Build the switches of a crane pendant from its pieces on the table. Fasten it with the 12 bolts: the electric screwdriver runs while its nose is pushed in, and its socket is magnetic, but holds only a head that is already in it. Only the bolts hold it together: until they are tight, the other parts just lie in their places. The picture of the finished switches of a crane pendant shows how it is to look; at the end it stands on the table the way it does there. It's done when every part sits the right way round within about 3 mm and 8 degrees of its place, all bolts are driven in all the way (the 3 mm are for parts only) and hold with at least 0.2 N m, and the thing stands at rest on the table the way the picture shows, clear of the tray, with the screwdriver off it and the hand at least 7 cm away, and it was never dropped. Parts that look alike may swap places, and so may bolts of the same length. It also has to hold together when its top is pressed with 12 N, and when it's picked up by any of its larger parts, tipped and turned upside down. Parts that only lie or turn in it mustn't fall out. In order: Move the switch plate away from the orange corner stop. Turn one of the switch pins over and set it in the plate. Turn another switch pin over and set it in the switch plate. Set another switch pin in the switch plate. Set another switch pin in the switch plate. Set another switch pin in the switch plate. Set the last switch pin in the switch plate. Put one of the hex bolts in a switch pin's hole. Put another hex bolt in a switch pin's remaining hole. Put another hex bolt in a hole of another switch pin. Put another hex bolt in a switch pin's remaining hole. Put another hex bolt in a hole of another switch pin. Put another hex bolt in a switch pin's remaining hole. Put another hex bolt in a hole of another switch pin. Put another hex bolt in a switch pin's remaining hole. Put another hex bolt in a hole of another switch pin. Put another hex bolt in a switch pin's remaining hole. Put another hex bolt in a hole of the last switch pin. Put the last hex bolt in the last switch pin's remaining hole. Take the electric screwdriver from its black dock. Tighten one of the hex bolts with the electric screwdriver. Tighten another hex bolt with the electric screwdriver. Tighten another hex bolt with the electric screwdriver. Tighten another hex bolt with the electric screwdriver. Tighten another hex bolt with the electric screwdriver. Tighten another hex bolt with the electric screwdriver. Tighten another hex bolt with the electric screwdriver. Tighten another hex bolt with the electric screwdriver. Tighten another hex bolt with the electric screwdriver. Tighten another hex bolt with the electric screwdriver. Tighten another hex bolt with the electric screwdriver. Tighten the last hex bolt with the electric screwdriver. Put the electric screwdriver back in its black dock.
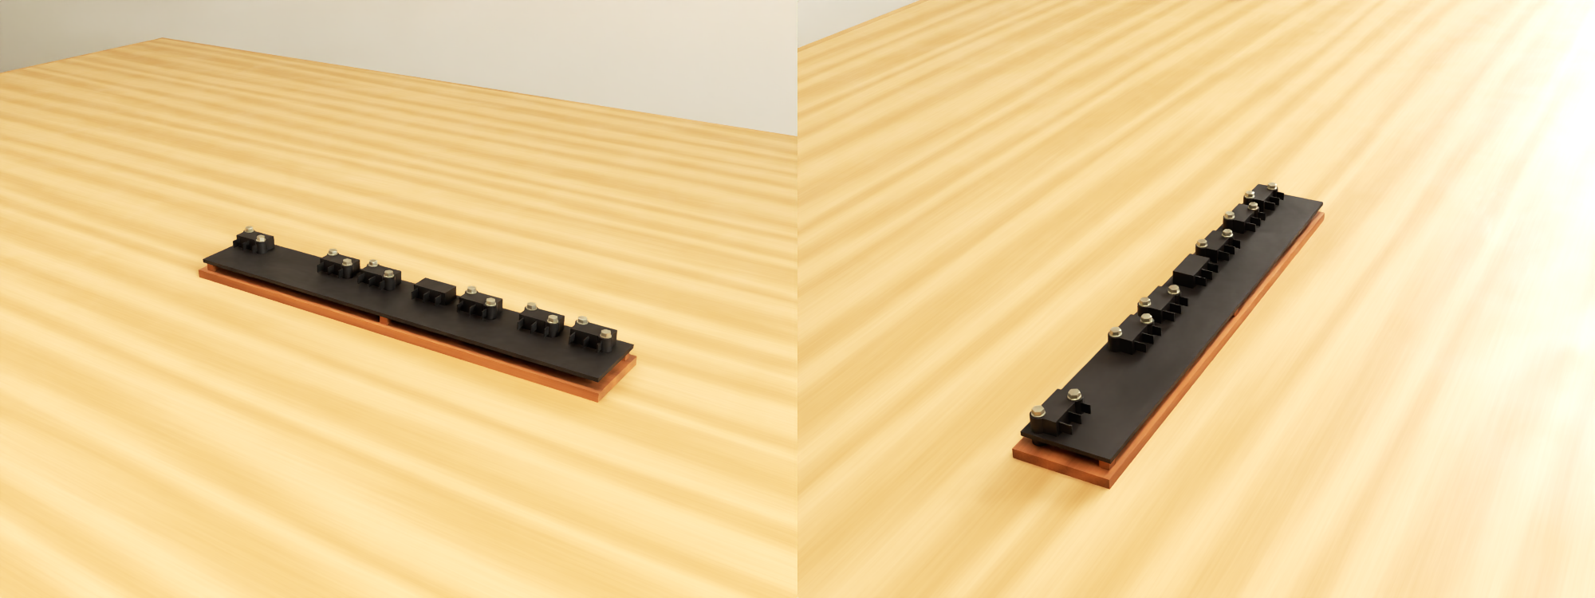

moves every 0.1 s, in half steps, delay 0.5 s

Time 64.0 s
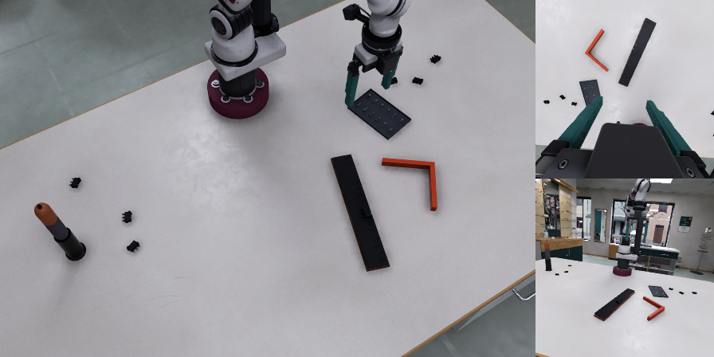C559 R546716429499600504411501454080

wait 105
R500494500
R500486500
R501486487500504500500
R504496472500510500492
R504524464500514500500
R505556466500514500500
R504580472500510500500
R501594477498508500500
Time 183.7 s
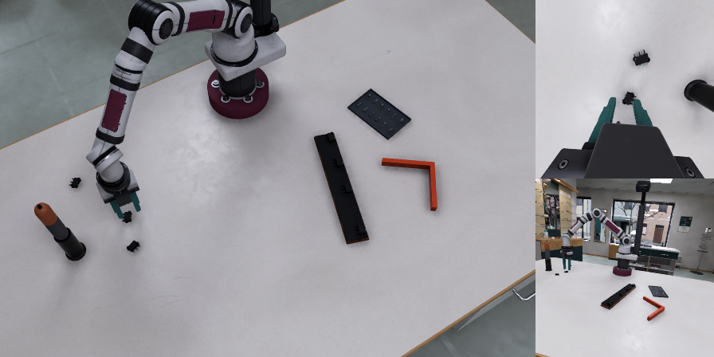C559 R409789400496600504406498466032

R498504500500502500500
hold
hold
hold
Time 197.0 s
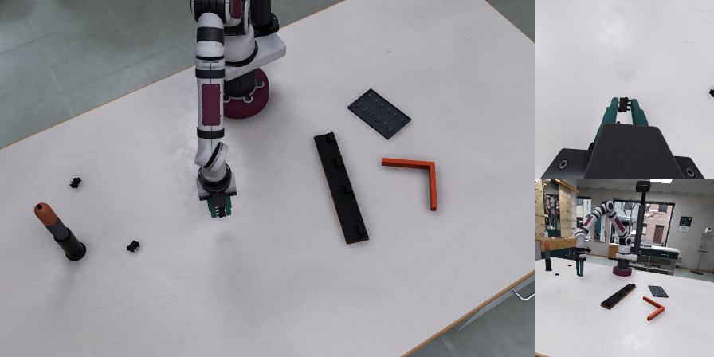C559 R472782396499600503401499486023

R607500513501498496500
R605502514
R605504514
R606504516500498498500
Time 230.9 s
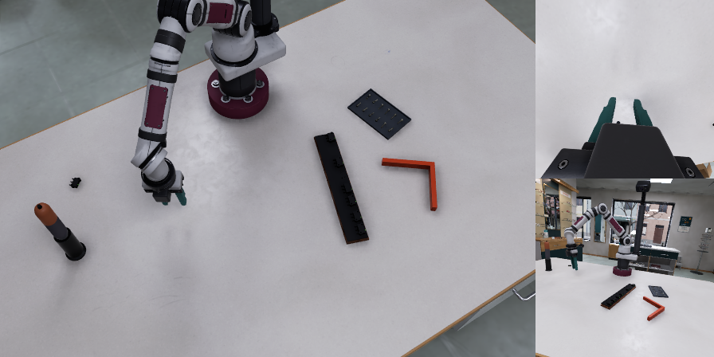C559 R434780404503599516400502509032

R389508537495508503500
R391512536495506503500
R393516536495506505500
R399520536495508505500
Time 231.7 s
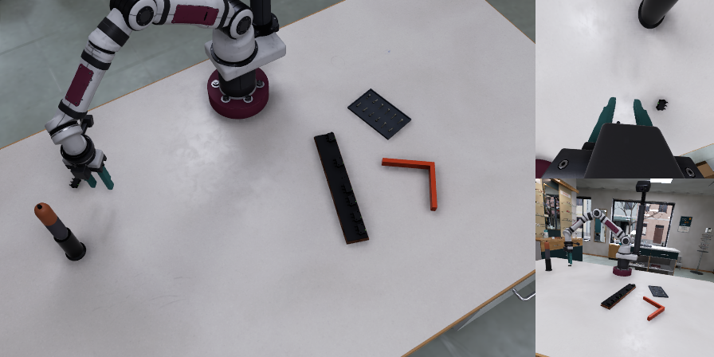C559 R389783418503600507402501519032

R483522506
R492514502
hold
hold
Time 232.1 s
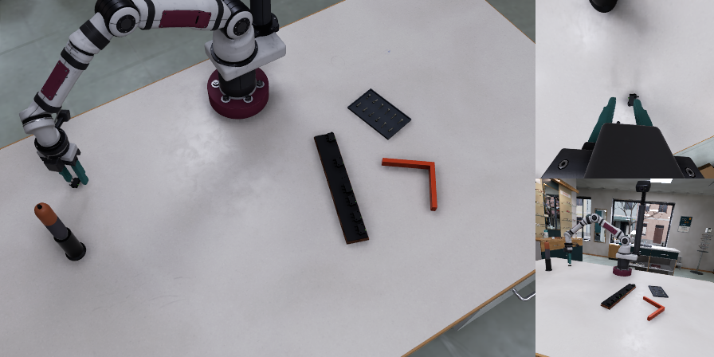C559 R374788424502600504403501523032

hold
hold
hold
hold
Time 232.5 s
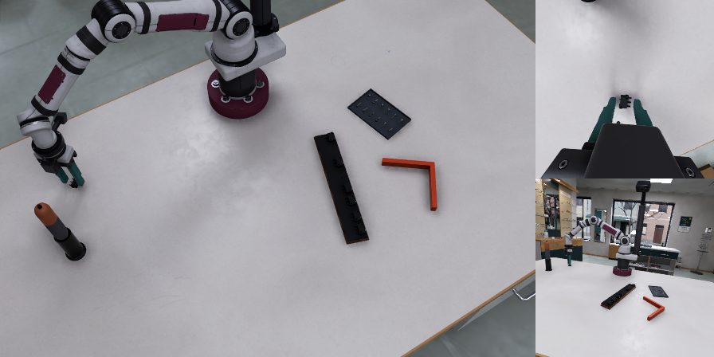C559 R372792425501600504403500523032

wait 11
R500504500
R500510500
R500512498498502500500
R500510498
R500508500500500500500
R500506500
hold
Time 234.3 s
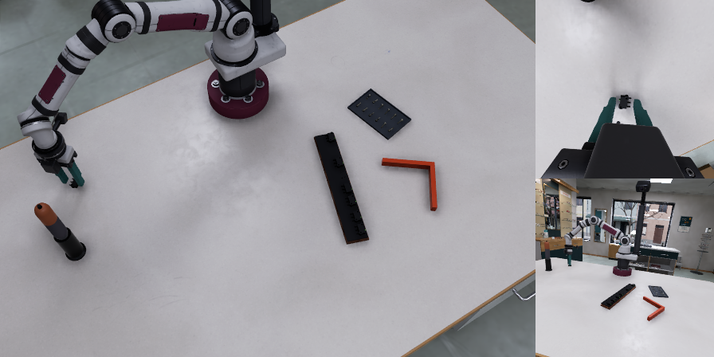C559 R372792425501600504403500523032

hold
R500500500500500500497
R500500500500500500496
hold
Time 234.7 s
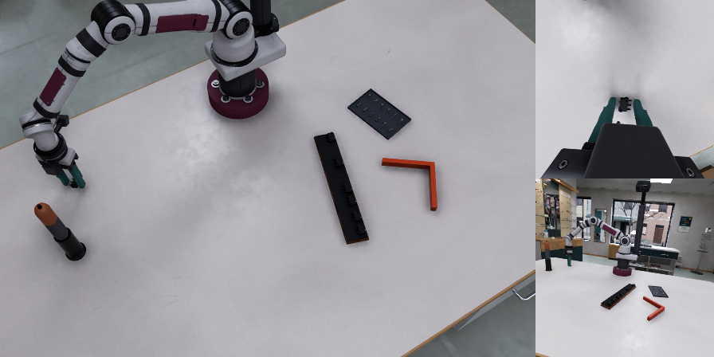C559 R372794425501600503403500524032

R500500500500500500497
hold
R500500500500500500497
hold
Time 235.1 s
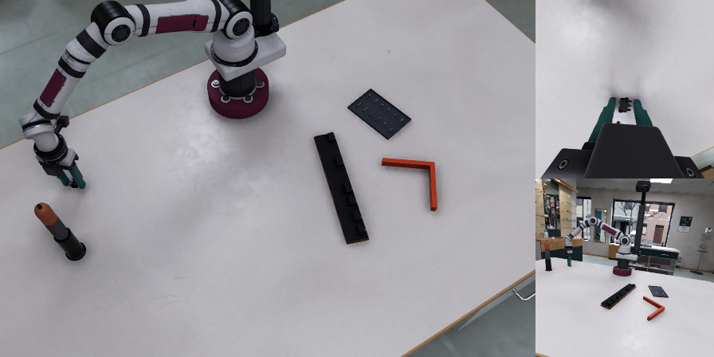C559 R372795425501600503403500524028

R500500500500500500497
hold
hold
R500500500500500500496
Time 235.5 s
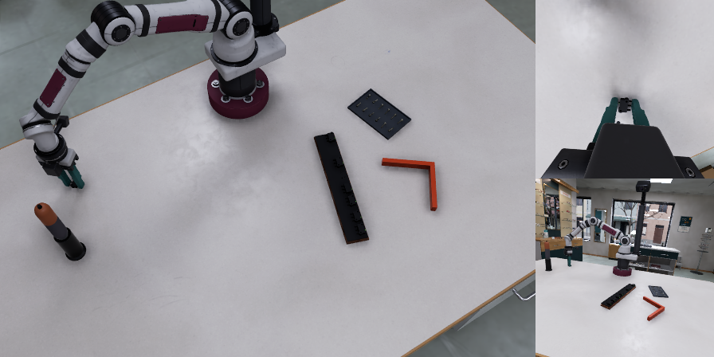C559 R372795425501600503403500524023

R500500500500500500508
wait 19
R500496500
R503488497
R511480494
R527472484500498500500
R543468472
R559472462500496500500
R576476455500496500500
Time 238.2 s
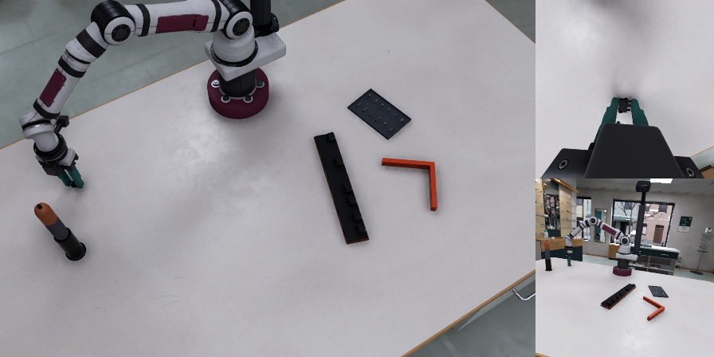C559 R372793424501600503403500524023

R589478450500494498500
R598482450500494498500
R600486453500494498500
R603492457500494498500
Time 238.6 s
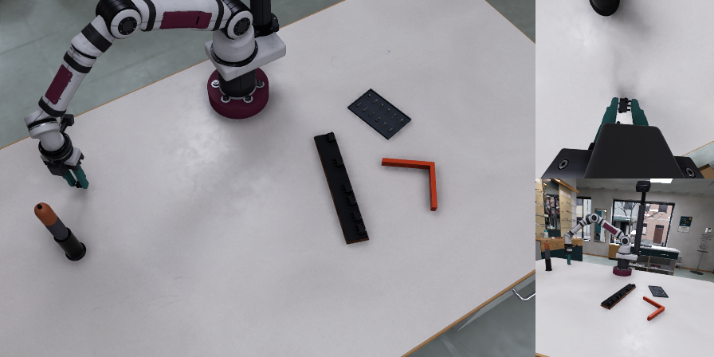C559 R380787419500600503402499522023

R604496461500494498500
R607498464500494498500
R605500467500494498500
R606500471500494498500
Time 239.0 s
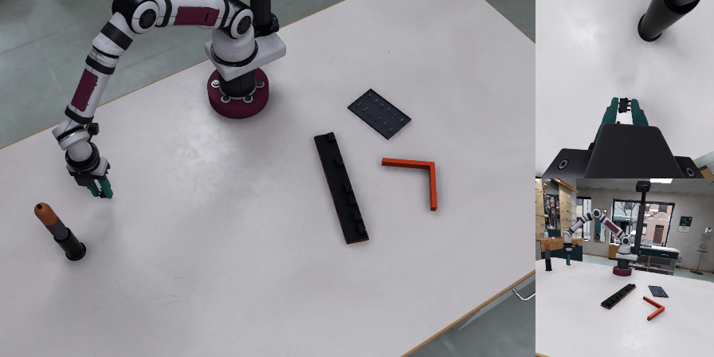C559 R400783409499600503402498518023

R609498476500494498500
R611496484500492498500
R612498490500492498500
R611498494500494498500
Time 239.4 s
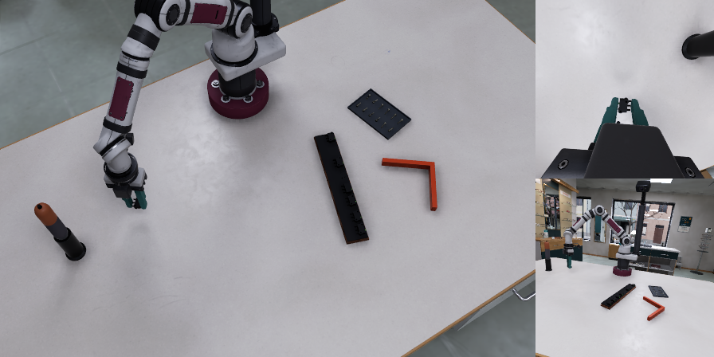C559 R422783401498600503401498514023

R611500500502494498500
R611500504502492498500
R610500507500492498500
R609500511500494498500
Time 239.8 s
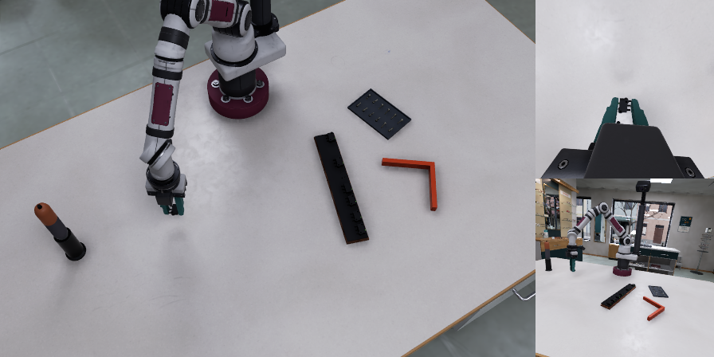C559 R445782397497600503400497509023

R612500516502494498500
R613500520502492498500
R609500523500492498500
R608502527500492498500
